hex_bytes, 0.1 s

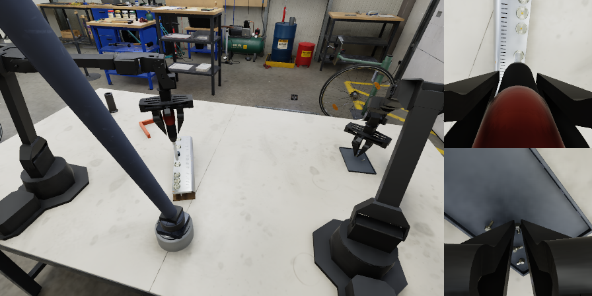R 540 551 695, 2 100 2, -65 0 76, 6. L -154 381 593, 3 100 -1, -99 3 -16, 35. Camera 571, 0 60 80, 100 -1 0

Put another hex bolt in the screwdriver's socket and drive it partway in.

7FE80780C8028047F4FAA8008007FC800800800A4A
